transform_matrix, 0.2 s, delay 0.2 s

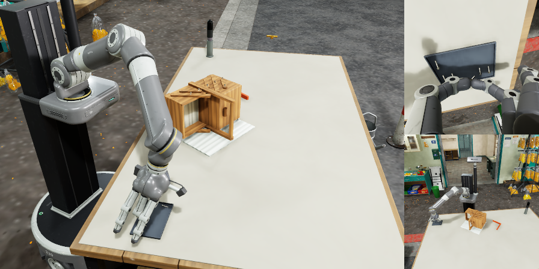R 630 -311 37, -21 -14 -97, 8 -99 13, 0, tips 0 -13 157, 30 105 171, 0 8 159, -30 106 170. Base. Camera 1168 -934 855, -40 73 -55, 88 48 0
matrix: 0.975 0.075 -0.207 0.630 0.046 -0.989 -0.141 -0.311 -0.216 0.128 -0.968 0.037; gripper: 0.000; thumb: 0.000 -0.013 0.157; index: 0.030 0.105 0.171; middle: 0.000 0.008 0.159; ring: -0.030 0.106 0.170
base: 0.000 0.000 0.000

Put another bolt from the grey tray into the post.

matrix: 0.967 0.191 -0.170 0.625 0.165 -0.974 -0.152 -0.293 -0.194 0.119 -0.974 0.052; thumb: 0.000 -0.012 0.157; index: 0.030 0.110 0.168; middle: 0.000 0.007 0.159; ring: -0.030 0.111 0.167
